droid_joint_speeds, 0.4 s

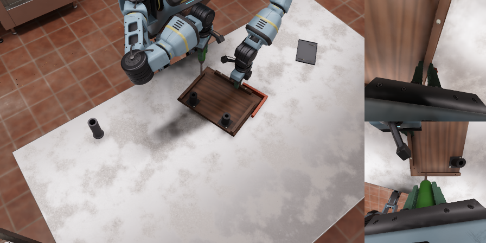R joints 121 37 -75 136 -83 97 -109, 345 -116 947, 6 6 -100, 49 -87 -2, 33. L joints 137 3 -126 92 -72 55 -85, 482 -7 792, 1 0 -100, -29 96 -1, 12. Torso joints 354. Base. Camera 1007 -717 1961, -39 29 -88, 59 81 1

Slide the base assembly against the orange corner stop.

[0.00, 0.00, 0.00, 0.00, 0.00, 0.00, 0.00, 1.00, 0.00, 0.00, 0.00, 0.00, 0.00, 0.00, 0.00, 1.00, 0.000, 0.000, 0.000, 0.000]
